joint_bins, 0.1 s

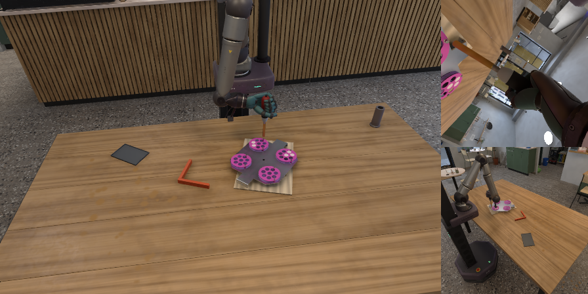R joints 5 43 -16 127 -94 -93 -77, 424 116 195, 76 64 -15, -65 76 -4, 0, tips 36 62 103, 20 35 72, 5 34 71, -9 31 66, -22 31 61. Torso joints 674. Base. Camera 1455 -187 877, -78 5 -62, 10 99 -4

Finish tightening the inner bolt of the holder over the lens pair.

128 129 128 127 128 128 127 0 128 128 128 128 128 128 128 128 128 128 128 128 128 128 128 128 128 128 128
